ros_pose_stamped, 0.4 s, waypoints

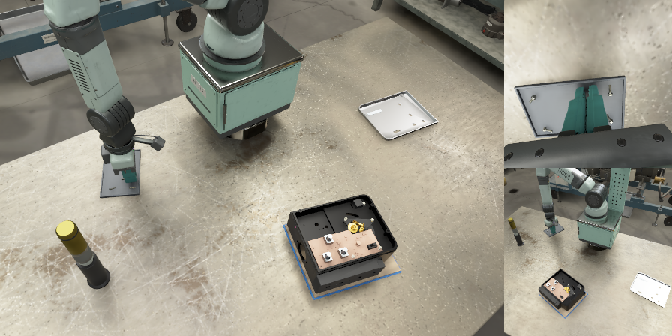R 51 -370 17, 0 0 -100, 93 -37 0, 6. Camera 662 -489 829, -46 40 -80, 57 82 8
pose: {position: {x: 0.0508, y: -0.3698, z: 0.0174}, orientation: {x: -0.828, y: -0.561, z: 0.001, w: 0.000}}
gripper: {position: 0.0060}

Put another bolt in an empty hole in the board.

pose: {position: {x: 0.0595, y: -0.3722, z: 0.0336}, orientation: {x: -0.830, y: -0.557, z: -0.019, w: -0.017}}
gripper: {position: 0.0002}
